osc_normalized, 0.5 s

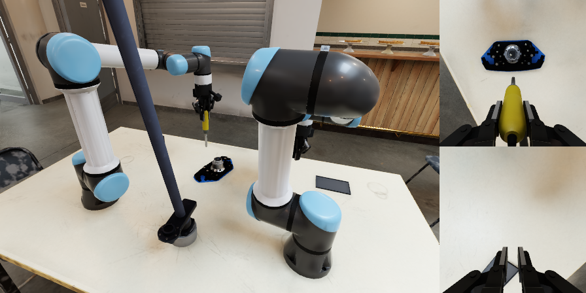R 431 -340 170, 0 0 -100, 80 60 0, 14. L 444 92 287, 1 -3 -100, -94 34 -2, 29. Camera -506 -309 682, 83 28 -48, 33 -94 1

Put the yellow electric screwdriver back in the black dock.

[0.000, 0.001, 0.000, 0.000, 0.000, 0.000, 0.67, 0.148, 0.683, 0.117, 0.000, 0.000, 0.000, 0.54]
